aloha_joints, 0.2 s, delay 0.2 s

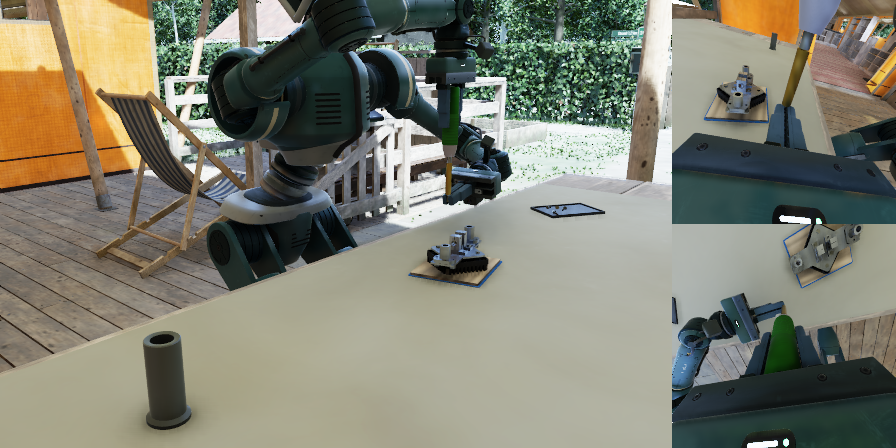R joints 114 6 -86 96 -67 94 91, 349 54 254, 1 0 -100, 0 -100 0, 32. L joints 23 57 -46 119 -51 41 -77, 352 64 94, 3 -98 -19, -100 -4 1, 3. Torso joints 291. Base. Camera 1005 -1003 379, -65 71 -26, 74 67 -1
[0.402, 0.996, -0.797, 2.074, -0.895, 0.711, -1.350, 0.02, 1.988, 0.113, -1.502, 1.674, -1.162, 1.639, 1.585, 0.29, 0.291, 0.000, 0.000, 0.000]

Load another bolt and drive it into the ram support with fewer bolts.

[0.402, 0.995, -0.797, 2.074, -0.896, 0.711, -1.350, 0.12, 1.989, 0.112, -1.503, 1.673, -1.162, 1.642, 1.585, 0.00, 0.292, 0.000, 0.000, 0.000]
